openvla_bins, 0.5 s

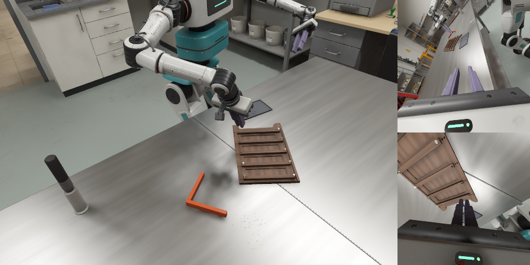R 158 -36 990, 33 44 84, -81 -32 49, 6. L 516 -437 1368, -39 86 -34, -48 13 87, 27. Base. Camera 703, -8 -77 -64

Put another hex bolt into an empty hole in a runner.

119 161 117 186 160 141 0 128 128 128 128 128 128 54 128 128 128
